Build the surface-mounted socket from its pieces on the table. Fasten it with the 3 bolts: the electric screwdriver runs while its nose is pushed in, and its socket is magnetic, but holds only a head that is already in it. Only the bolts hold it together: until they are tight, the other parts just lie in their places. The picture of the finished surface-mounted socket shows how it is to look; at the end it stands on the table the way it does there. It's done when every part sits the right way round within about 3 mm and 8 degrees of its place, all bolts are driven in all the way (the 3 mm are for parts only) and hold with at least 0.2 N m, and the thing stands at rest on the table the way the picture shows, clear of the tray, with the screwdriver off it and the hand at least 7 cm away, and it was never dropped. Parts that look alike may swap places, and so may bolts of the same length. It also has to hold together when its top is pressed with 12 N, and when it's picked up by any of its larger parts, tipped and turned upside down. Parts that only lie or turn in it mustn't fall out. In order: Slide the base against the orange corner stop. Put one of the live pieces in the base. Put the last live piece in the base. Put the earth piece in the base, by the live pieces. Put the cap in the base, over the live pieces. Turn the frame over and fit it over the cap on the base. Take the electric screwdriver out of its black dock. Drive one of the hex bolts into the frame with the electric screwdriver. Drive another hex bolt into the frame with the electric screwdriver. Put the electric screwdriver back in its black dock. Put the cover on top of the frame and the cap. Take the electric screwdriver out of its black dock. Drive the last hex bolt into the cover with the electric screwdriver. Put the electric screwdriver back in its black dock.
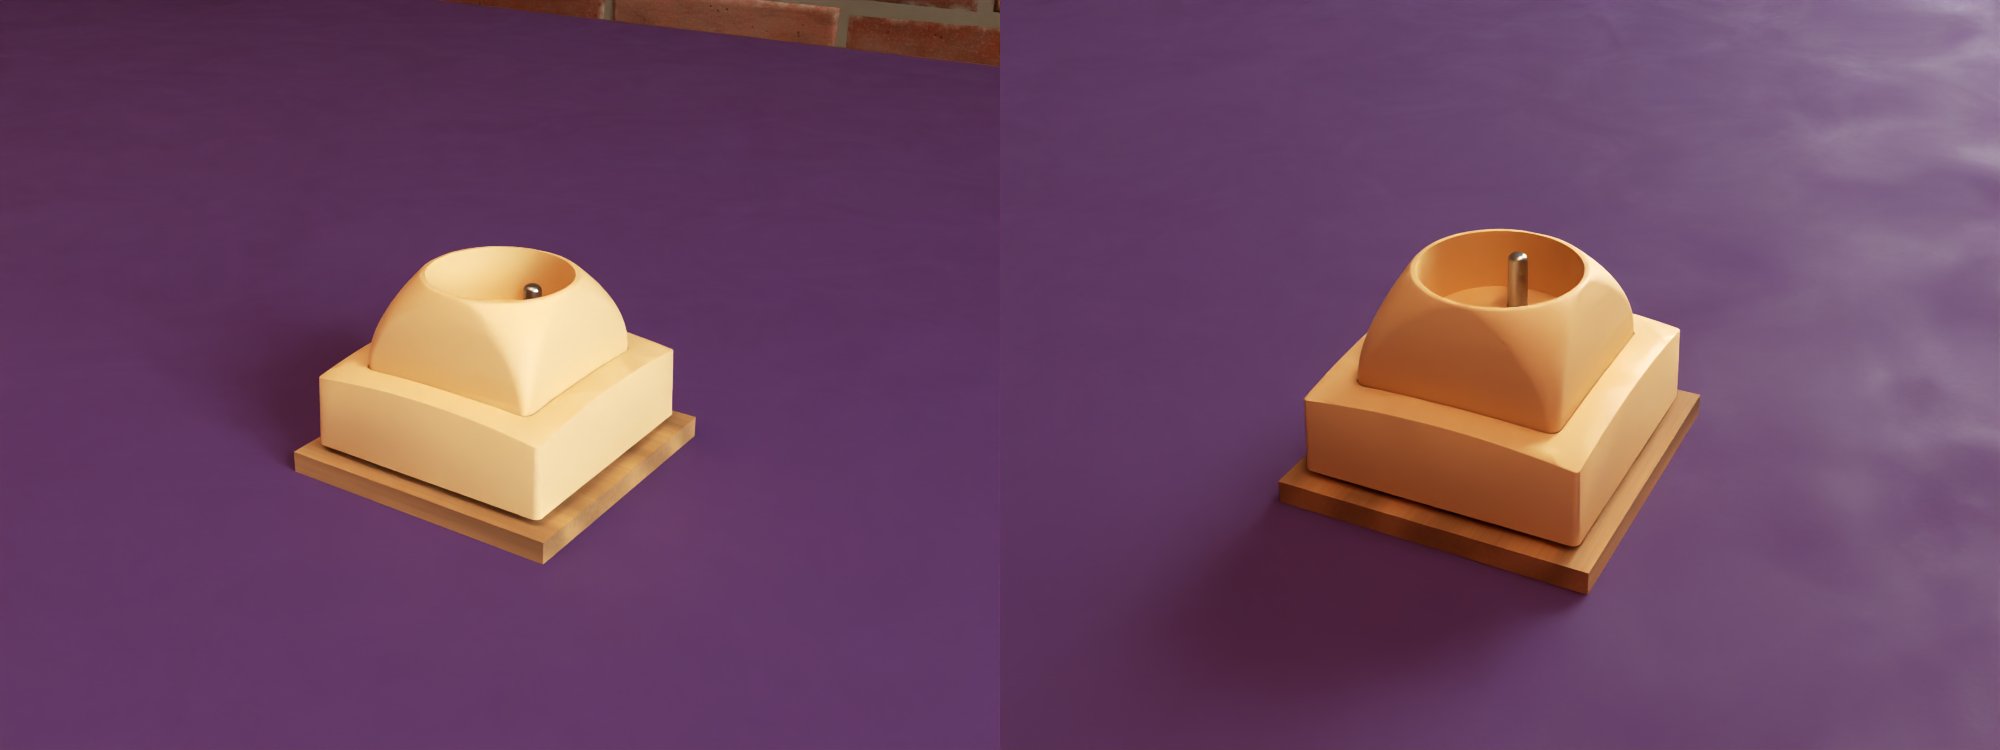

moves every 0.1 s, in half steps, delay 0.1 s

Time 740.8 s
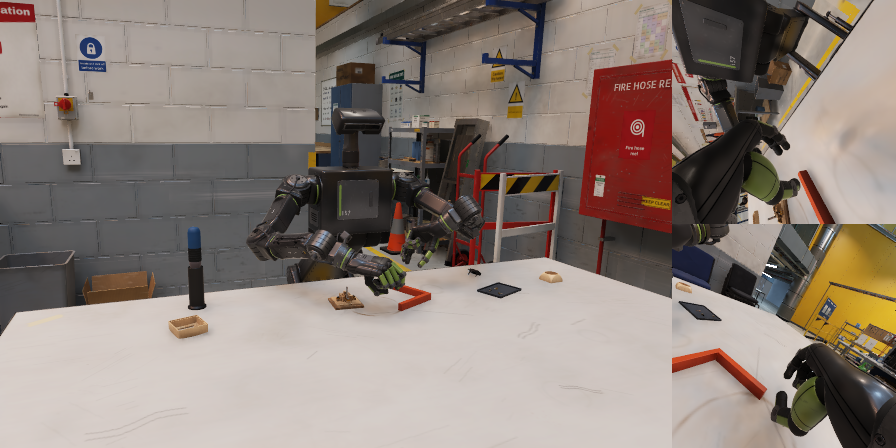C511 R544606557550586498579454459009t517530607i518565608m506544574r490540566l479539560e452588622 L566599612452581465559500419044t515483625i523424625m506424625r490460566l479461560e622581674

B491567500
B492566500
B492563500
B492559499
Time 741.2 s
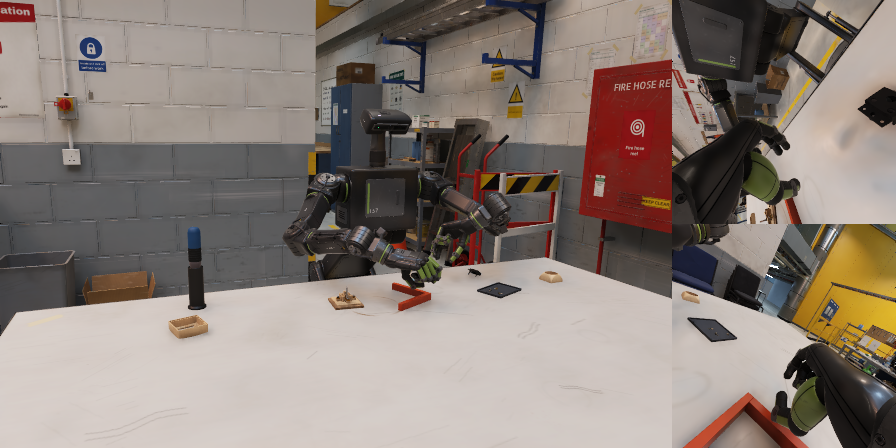C511 R570606570550587498579454459009t517530607i518565608m506544574r490540566l479539560e478588636 L591599626452580465559500419044t515483625i523424625m506424625r490460566l479461560e647581687

B493553499
B494545500
B495536500
B497527500
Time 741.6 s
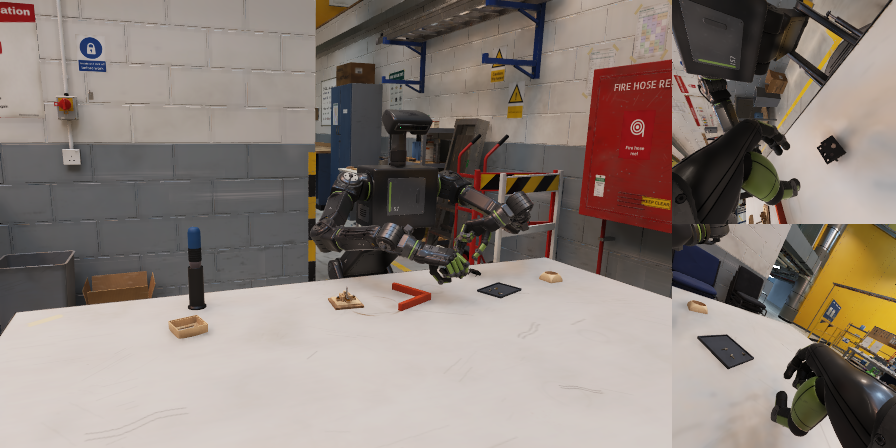C511 R588606580550587498579454459009t517530607i518565608m506544574r490540566l479539560e495588645 L609599636452580465559500419044t515483625i523424625m506424625r490460566l479461560e665581697

B498517500
hold
hold
hold
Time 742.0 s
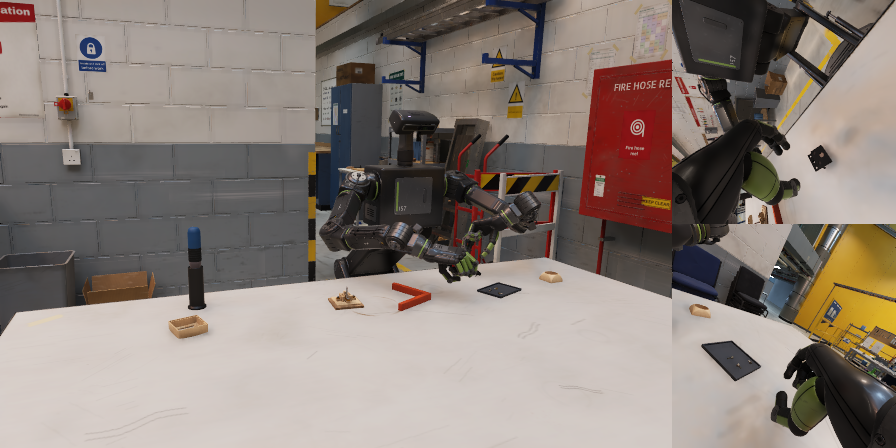C511 R591606582550587498579454459009t517530607i518565608m506544574r490540566l479539560e499588647 L613599637452580465559500419044t515483625i523424625m506424625r490460566l479461560e668581699

hold
hold
hold
hold
